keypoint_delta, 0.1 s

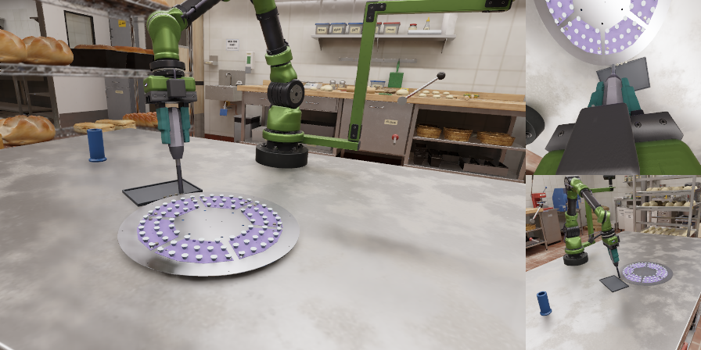R -179 134 653, 12 98 -16, -82 0 -57, 30. Camera 263, 2 30 95, 100 -5 0

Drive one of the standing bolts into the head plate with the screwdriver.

R498501502476500480524500514
